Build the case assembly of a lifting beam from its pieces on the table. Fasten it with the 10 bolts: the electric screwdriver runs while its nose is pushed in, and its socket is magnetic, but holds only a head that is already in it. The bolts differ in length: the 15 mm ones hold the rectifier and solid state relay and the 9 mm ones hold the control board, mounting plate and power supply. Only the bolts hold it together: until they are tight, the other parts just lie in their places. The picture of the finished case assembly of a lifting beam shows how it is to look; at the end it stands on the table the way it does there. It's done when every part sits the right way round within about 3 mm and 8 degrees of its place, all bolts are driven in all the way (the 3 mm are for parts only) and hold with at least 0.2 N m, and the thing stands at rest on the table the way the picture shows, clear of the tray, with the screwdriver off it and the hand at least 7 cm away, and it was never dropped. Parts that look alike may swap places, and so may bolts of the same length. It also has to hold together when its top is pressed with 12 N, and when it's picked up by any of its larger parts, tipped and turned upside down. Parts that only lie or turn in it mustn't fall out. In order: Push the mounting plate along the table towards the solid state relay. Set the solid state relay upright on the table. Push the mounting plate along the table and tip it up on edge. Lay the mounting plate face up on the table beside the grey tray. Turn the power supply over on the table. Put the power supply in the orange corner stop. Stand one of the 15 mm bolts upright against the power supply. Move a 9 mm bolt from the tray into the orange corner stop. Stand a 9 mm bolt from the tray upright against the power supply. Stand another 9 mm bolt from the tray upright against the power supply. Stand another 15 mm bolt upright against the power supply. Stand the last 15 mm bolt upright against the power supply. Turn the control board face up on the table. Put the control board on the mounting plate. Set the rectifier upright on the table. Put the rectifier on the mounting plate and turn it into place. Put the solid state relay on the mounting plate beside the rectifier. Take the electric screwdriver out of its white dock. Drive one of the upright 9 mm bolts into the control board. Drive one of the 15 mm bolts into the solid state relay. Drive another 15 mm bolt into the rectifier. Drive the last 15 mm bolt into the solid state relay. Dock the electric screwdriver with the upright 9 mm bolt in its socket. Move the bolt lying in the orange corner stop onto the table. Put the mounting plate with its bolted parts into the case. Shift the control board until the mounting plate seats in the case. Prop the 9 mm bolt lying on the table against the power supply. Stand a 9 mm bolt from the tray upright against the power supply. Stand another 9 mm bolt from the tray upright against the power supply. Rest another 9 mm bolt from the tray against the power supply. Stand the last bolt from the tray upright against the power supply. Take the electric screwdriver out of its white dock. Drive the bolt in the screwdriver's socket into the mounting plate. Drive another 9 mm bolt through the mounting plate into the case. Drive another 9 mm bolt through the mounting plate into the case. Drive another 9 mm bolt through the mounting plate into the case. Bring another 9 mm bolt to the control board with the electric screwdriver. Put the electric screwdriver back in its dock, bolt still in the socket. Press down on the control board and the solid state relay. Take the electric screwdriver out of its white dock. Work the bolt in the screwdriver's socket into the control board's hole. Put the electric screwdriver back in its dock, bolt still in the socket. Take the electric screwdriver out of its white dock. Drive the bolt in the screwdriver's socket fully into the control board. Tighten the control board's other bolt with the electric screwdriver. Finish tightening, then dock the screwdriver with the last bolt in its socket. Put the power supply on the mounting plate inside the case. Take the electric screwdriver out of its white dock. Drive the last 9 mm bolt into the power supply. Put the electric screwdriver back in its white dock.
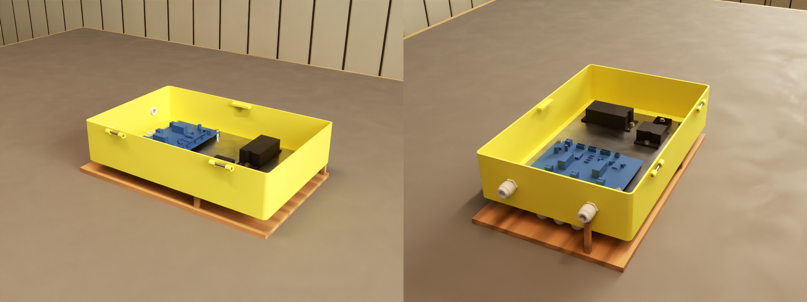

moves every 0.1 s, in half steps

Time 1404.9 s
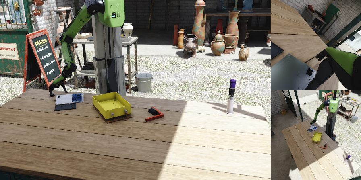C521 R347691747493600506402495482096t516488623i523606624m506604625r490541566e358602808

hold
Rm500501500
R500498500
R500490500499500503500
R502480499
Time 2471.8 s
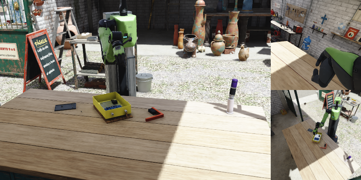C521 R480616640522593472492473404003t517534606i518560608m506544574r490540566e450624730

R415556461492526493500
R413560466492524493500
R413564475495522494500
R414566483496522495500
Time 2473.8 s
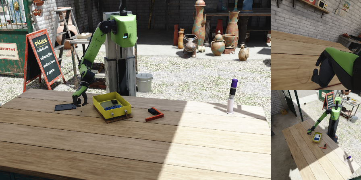C521 R407686661511595471429487431003t517534606i518560608m506544574r490540566e399646765

R480550585519522498500
R487542581517520499500
R492534572515518499500
R495526560513516498500
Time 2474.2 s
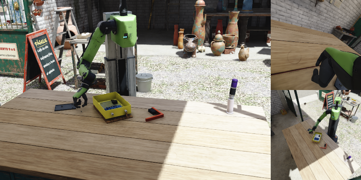C521 R404695678509598481420496441003t517534606i518560608m506544574r490540566e395647774

R499520545511512499500
R501516535509508500500
R500512524506506499500
R501512515
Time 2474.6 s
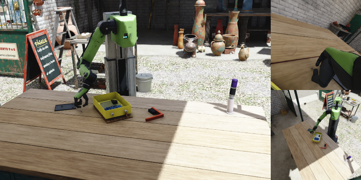C521 R403698686508599486416499446003t517534606i518560608m506544574r490540566e394648777

R501508506
R501504502
hold
hold
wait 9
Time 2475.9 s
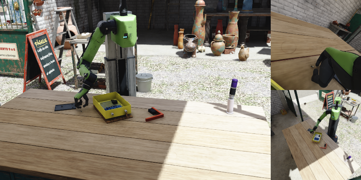C521 R403699687508599486415500447003t517534606i518560608m506544574r490540566e394649778

hold
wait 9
R500500496
R498504492502502499500
R498518490
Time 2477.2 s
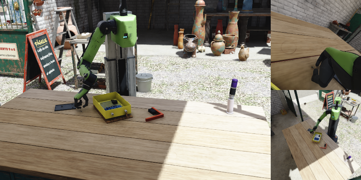C521 R403700686509599487415500447003t517534606i518560608m506544574r490540566e395649777

R498530490501500497500
R497526488
R497514488499500498500
R498508490
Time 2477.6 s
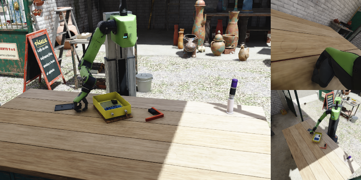C521 R402705683510599487415502447003t517534606i518560608m506544574r490540566e397649775

R498506492502502499500
R497506495
R499508498500500500500
R500510500
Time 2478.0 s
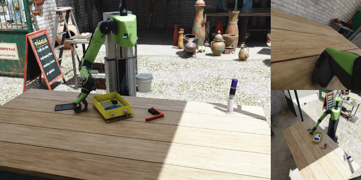C521 R402706682511599487415503447003t517534606i518560607m506544574r490540566e398650774

R500510500
R500510500500500500500
Ri500500502
hold
Rt501500501
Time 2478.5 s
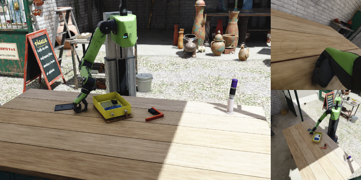C521 R402706682511599487415502447003t518534606i518559607m506544574r490540566e398650774

Ri499501502
R501510502t500501501
Rt500502499i500499500m500500499r500500499
R501510502502500499500t501504498i501496499m500500497r500500497
Rt501505498i501495498
Rm500500497r500500497
Rt500503499i500497500m500500497r500500497
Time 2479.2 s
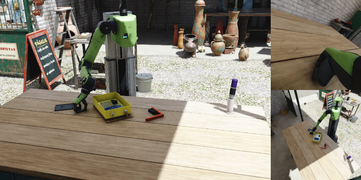C521 R402706682511599487415503447000t518539604i519556605m506544571r490540563e398650774

Rm500500497
Rm500500497r500500497
Rt500502500i500497500m500500497
Rm500500497r500501497
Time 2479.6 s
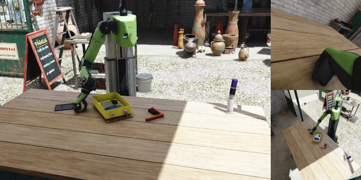C521 R402706682511599487415503447000t518540604i519555605m506544568r490540560e398650774

Rt500502500m500500497r500501497
Rt500503499i501497499m500500497
Rm500501498r500501498
hold
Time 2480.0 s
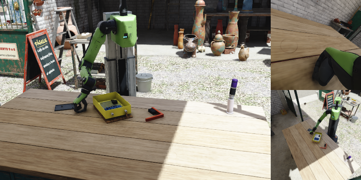C521 R402706682511599487415503447000t518541604i520554605m506544563r490541557e398650774

R501506502m500501499r500502499
hold
Ri500497500
R500504500
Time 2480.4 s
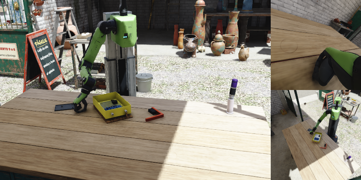C521 R402706682511599487415503447000t518541604i520554605m506545563r490543556e398650774

hold
Rt500503499i500496499
R501502502
hold
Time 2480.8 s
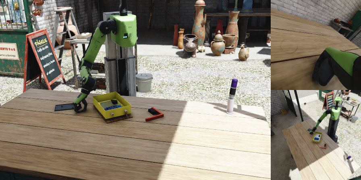C521 R402706682511599487415503447000t518541605i519554606m506545562r490543556e398650774

Rt501504498
hold
hold
hold
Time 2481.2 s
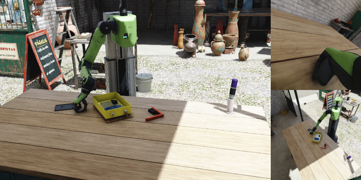C521 R402706682511599487415503447000t518541605i519554606m506545562r490543556e398650774

R501500502
hold
R500500500500500500500
R498498501t500504498
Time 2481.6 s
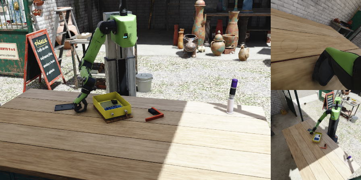C521 R402706682511599487415503447000t518541605i519554606m506545562r490543556e398650774

R498496501
R500494500
R500492500500502500500
hold
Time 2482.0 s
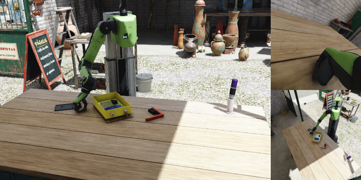C521 R402705683511599487415502448000t518541605i519554607m506545562r490543556e398650774

hold
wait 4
R502496499t500503499
R502494499t500502499i500497499
R500492500i500498499
